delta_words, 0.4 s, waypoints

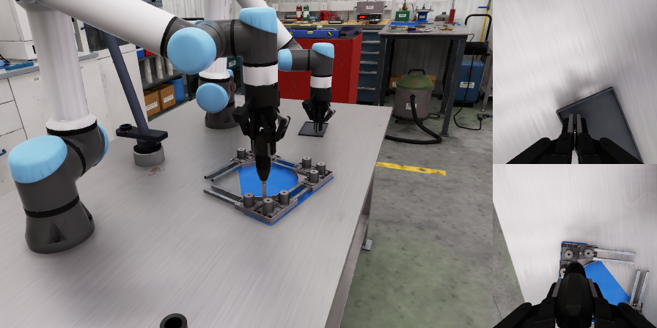R 26 336 800, 1 100 0, -83 1 56, 34. L 252 485 1322, -3 100 -4, -73 1 69, 2. Camera 1283, -2 43 90, 100 4 0

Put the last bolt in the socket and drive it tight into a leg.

R right 3 up 32 away 7 tipaway 0 close 9 L left 1 up 24 near 4 tipnear 1 ccw 4 tipleft 2 close 2
